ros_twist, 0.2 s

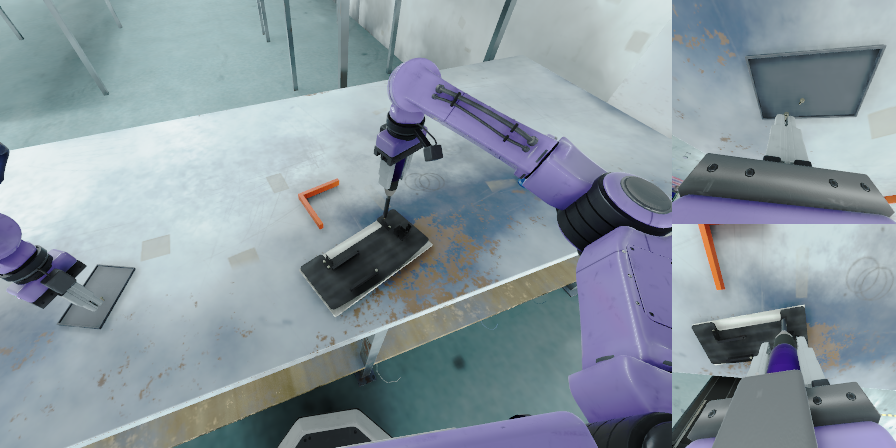R 596 -202 179, 2 1 -100, 50 -86 0, 37. L 448 463 44, -12 -23 -97, 88 -47 0, 2. Base. Camera 125 -10 633, 61 -8 -78, -14 -99 0

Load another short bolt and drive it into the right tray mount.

right_twist: {linear: {x: -0.006, y: -0.004, z: -0.026}, angular: {x: 0.00, y: 0.00, z: 0.00}}
right_gripper: {position: 0.001}
left_twist: {linear: {x: 0.000, y: 0.000, z: 0.000}, angular: {x: 0.00, y: 0.00, z: 0.00}}
left_gripper: {position: 0.005}
cmd_vel: {linear: {x: 0.000, y: 0.000}, angular: {z: 0.00}}
